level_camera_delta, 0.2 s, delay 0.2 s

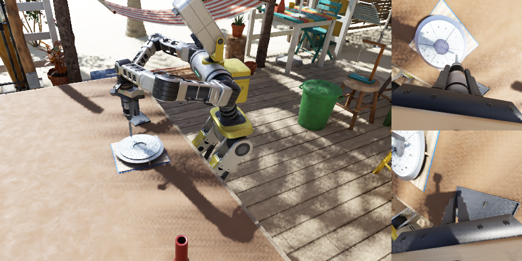R -285 816 1368, 17 88 -44, -82 37 44, 7. L -276 679 1156, 0 100 0, -81 0 58, 33. Base. Camera 873, 2 55 83, 100 -4 0

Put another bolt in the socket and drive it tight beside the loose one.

R485509539544541504501 L500500501500500500490
